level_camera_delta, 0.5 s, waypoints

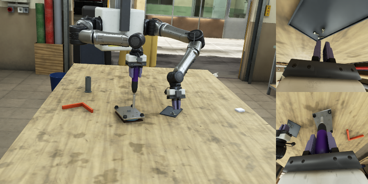R 9 375 1448, 1 100 1, -94 1 -35, 32. L 256 585 1566, 9 93 -35, 97 0 24, 11. Base. Camera 633, 2 31 95, 100 -6 0

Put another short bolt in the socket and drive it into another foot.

R500499500500500500468 L496527507499495500503 B500500500
